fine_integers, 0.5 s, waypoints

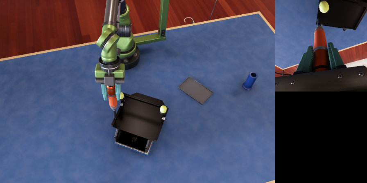R 422 -130 293, 27 -8 -96, 26 96 0, 35. Camera 962 -178 1086, -55 15 -82, 26 97 0
42163,-13013,29270,3776,28352,-611,3451

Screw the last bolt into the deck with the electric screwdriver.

43608,-12693,29255,3776,28351,-613,0
